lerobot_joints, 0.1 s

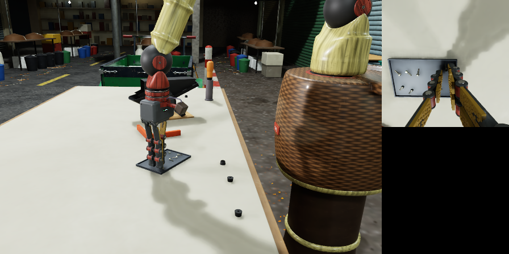R joints -18 38 29 89 -1 23 48, 575 174 31, 0 -1 -100, 50 87 0, 12. Torso joints 279. Base. Camera 467 991 400, 2 -95 -31, -100 -2 1
{"j1.pos": -17.7, "j2.pos": 38.0, "j3.pos": 29.5, "j4.pos": 88.9, "j5.pos": -0.7, "j6.pos": 23.2, "j7.pos": 48.4, "grip.pos": 9, "t1.pos": 278.5, "forward.pos": 0.0, "left.pos": 0.0, "turn_left.pos": 0.0}

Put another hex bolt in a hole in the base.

{"j1.pos": -17.8, "j2.pos": 38.5, "j3.pos": 29.6, "j4.pos": 88.5, "j5.pos": -0.6, "j6.pos": 22.9, "j7.pos": 48.5, "grip.pos": 9, "t1.pos": 278.5, "forward.pos": 0.0, "left.pos": 0.0, "turn_left.pos": 0.0}
